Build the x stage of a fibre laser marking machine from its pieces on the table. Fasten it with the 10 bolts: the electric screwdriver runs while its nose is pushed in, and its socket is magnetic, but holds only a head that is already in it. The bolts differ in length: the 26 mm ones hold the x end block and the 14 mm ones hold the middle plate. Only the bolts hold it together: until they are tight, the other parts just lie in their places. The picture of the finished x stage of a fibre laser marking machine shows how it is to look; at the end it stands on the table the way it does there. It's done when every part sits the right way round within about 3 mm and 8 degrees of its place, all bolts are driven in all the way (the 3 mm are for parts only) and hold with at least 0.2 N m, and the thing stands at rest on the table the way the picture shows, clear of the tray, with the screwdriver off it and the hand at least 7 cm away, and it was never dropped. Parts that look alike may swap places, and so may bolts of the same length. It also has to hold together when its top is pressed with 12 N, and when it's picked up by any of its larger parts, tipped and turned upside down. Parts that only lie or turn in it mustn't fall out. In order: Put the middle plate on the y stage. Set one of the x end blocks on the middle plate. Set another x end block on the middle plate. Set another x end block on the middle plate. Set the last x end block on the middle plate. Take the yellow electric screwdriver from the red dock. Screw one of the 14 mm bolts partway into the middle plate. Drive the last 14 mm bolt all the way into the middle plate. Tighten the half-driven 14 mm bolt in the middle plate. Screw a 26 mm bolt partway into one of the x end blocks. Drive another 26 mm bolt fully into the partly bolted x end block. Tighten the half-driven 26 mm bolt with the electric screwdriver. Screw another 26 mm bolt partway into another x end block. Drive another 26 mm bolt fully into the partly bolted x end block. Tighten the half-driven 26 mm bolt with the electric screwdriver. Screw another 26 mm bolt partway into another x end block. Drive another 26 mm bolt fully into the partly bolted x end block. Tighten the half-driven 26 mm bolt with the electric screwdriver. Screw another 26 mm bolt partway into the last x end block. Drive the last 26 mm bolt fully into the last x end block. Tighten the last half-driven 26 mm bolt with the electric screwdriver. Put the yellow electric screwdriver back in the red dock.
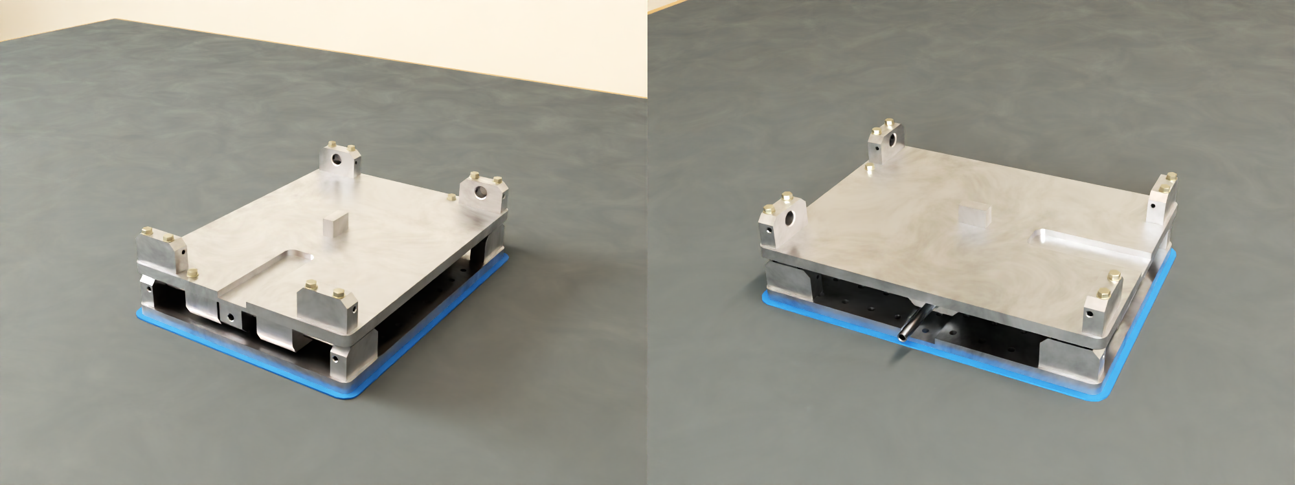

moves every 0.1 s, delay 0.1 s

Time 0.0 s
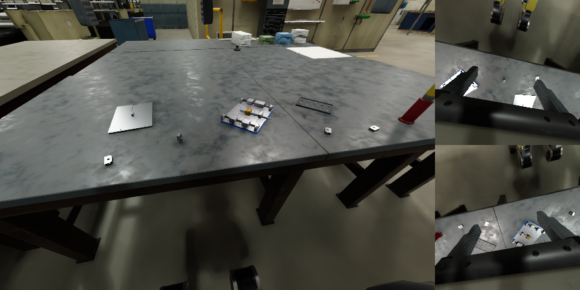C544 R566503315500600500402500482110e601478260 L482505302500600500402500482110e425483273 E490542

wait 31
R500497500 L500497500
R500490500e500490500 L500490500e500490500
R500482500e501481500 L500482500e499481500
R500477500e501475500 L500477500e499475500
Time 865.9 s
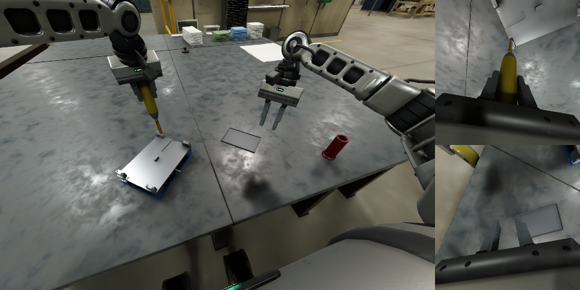C548 R540580343481594470415500553030e597544306 L445563359486595528412501453034e420506280 E482547

hold
hold
L500505500
hold
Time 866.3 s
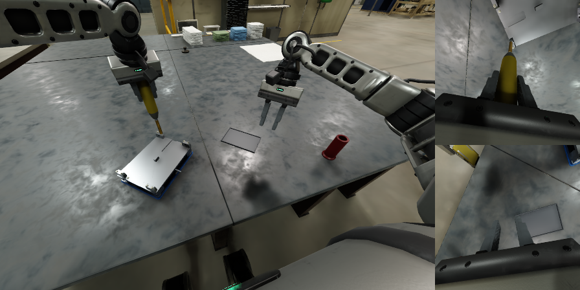C548 R540580343481594470415500553030e597544306 L445563359486595528412501453034e420507280 E482547

hold
L500504501
hold
hold
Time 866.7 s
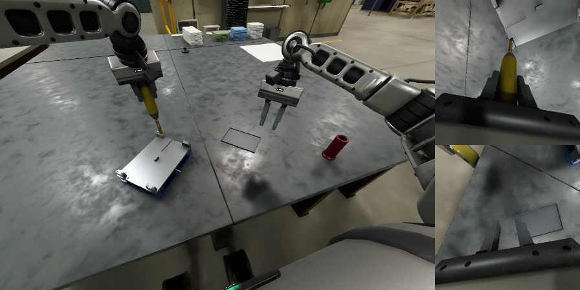C548 R540580343481594470415500553030e597544306 L445564359485595528412500453034e420507280 E482547

hold
L499505500
hold
hold
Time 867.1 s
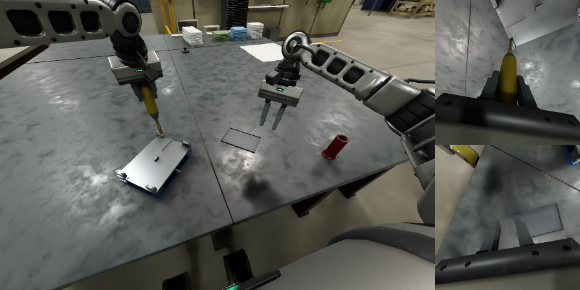C548 R540580343481594470415500553030e597544306 L445564359486595528412501453034e420507280 E482547

hold
hold
hold
hold
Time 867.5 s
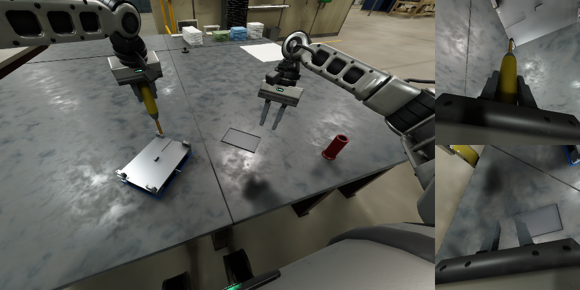C548 R540580343481594470415500553030e597544306 L445564359486595528412501453034e420507280 E482547

L500505500
hold
hold
hold
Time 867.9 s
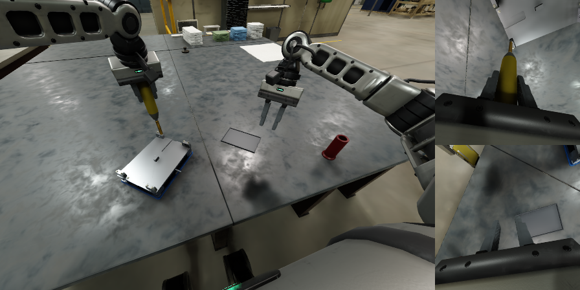C548 R540580343481594470415500553030e597544306 L445564359486595528412501453034e420507280 E482547

hold
hold
hold
hold
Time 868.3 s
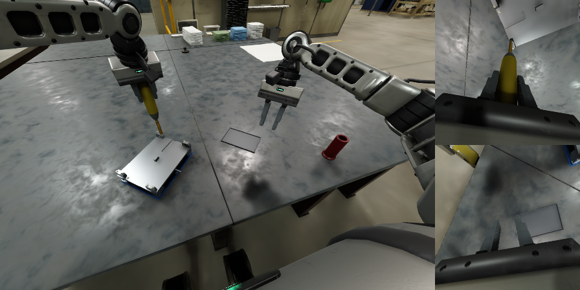C548 R540580343481594470415500553030e597544306 L445564359485595528412501453034e420507280 E482547

hold
hold
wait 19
L500503500
L500500500
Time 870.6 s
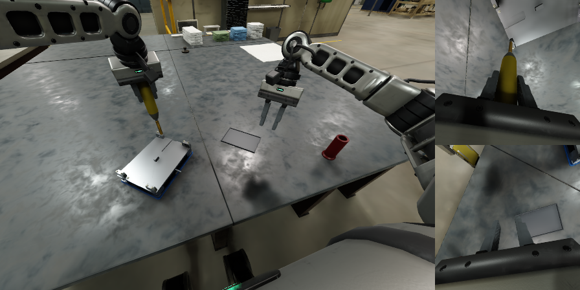C548 R540580343481594470415500553030e597544306 L445564359486595528412501453034e420507280 E482547

L500497500
L500493500
L500490500
L499488500
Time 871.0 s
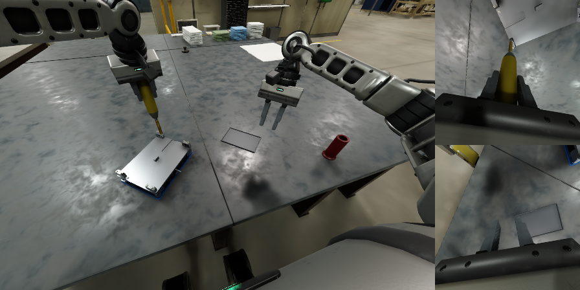C548 R541580343482594470415500553030e598544306 L445562359486595528412500453034e420506279 E482547

L499492501
L497495502
L496497502e501496500
L494498502
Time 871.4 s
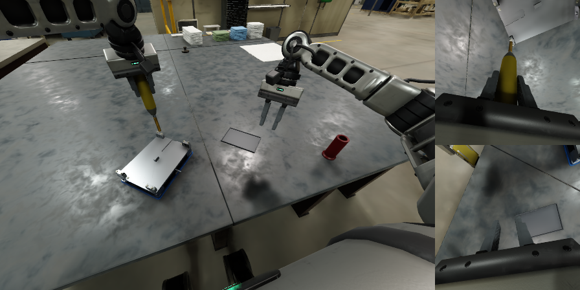C548 R540581343481594470415500553030e597544306 L444560360486595528412500453034e421505279 E482547

L494499502
L494500502
L495500502
hold
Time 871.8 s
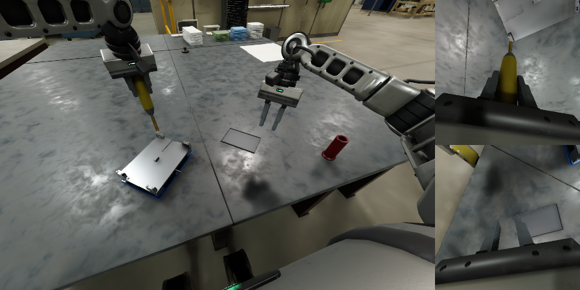C548 R541581343481594470415500553030e598544306 L442561361486595528412500453034e420506279 E482547

hold
L500498500
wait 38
L500500500
L500503500
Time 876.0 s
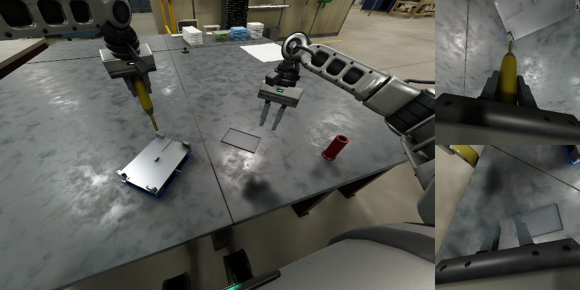C548 R541581343481594470415500553030e597544306 L441561361486595528412500453034e420506280 E482547

L500504499
L500503499
L500502500
L500502500
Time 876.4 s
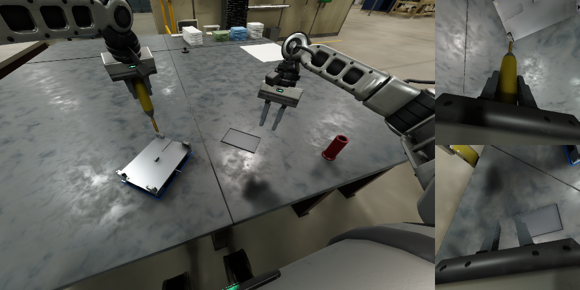C548 R541581343481594470415500553030e598544306 L441562361486595528412501453034e420507280 E482547

hold
hold
hold
hold
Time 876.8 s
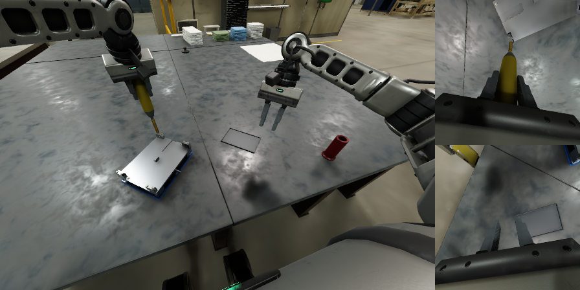C548 R541581343481594470415500553030e597544306 L441563361486595528412500453034e420507280 E482547

hold
hold
hold
hold
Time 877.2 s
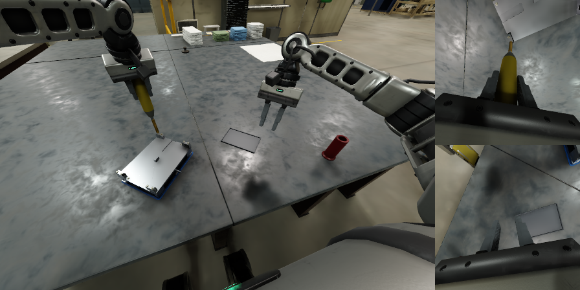C548 R541581343481594470415500553030e597544306 L441563361486595528412501453034e420507280 E482547

hold
hold
hold
hold
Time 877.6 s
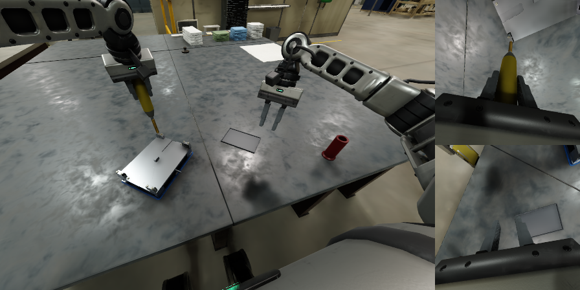C548 R541581343481594470415500553030e597544306 L441563361486595528412501453034e420507280 E482547

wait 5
L500500500
L500501500
hold
hold
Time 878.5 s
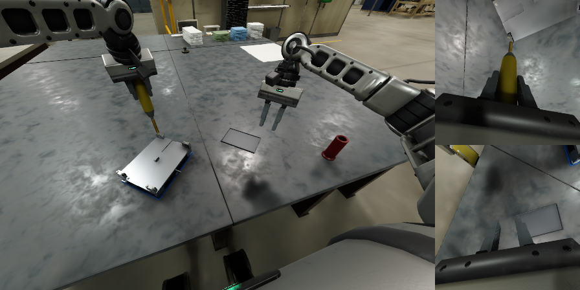C548 R540581343481594470415500553030e597544306 L441563361486595528412501453034e420507280 E482547

hold
hold
L500501500
hold
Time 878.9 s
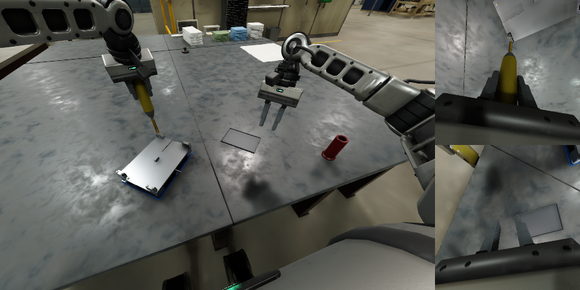C548 R540581343481594470415500553030e597544306 L441563361486595528412501453034e420507280 E482547

hold
L500501500
hold
hold
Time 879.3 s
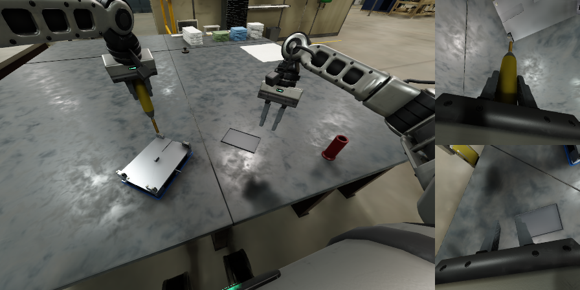C548 R540581343481594470415500553030e597544306 L441563361486595528412500453034e420507280 E482547

hold
hold
hold
hold
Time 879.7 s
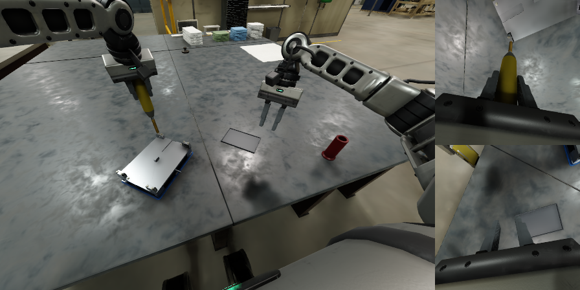C548 R540581343481594470415500553030e597544306 L441563361486595528412500453034e420507280 E482547

hold
hold
L500503500
L500504500
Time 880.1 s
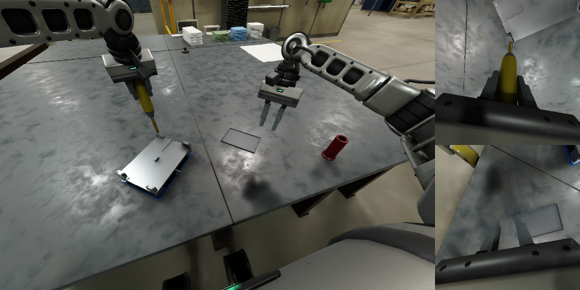C548 R540581343481594470415500553030e597544306 L441563361485595528412500453034e419507280 E482547

L500504500
L500504500
L500504500
hold
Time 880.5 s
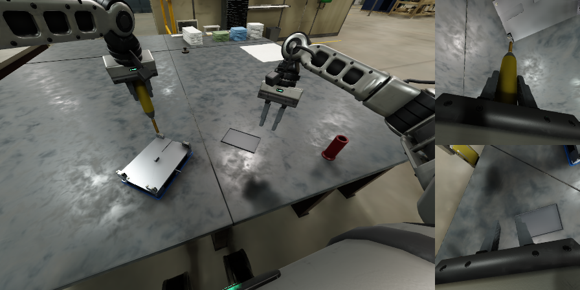C548 R540581343481594470415500553030e597544306 L441564361485595528412500453034e419507280 E482547

L499504500
hold
L500504500
hold
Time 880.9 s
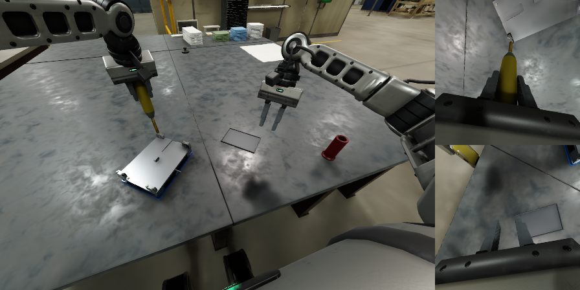C548 R540581343481594470415500553030e597544306 L441564361486595528412501453034e419508280 E482547

hold
hold
hold
hold
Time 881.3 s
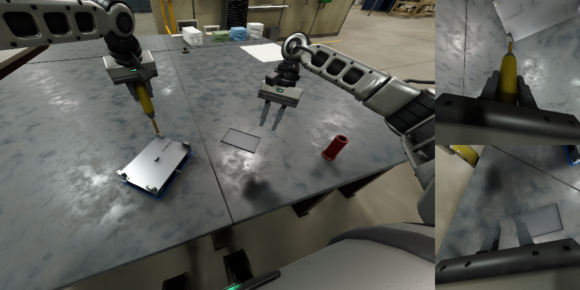C548 R540581343481594470415500553030e597544306 L441564361485595528412501453034e419508280 E482547

L500504501
hold
L500504500
hold
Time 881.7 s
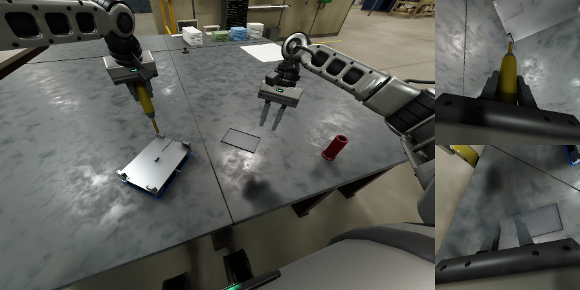C548 R540581343481594470415500553030e597544306 L441564361485595528412500453034e419508280 E482547

hold
hold
hold
L500504500
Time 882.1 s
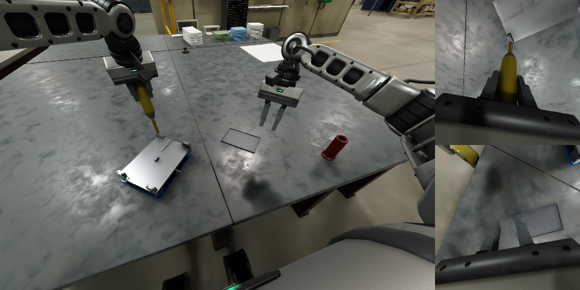C548 R540581343481594470415500553030e597544306 L441564361485595528412500453034e419508280 E482547

hold
hold
hold
hold
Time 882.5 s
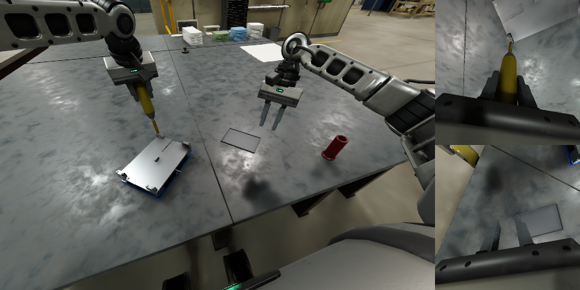C548 R540581343481594470415500553030e597544306 L441564361485595528412500453034e419508280 E482547

L500504501
hold
hold
L500504500
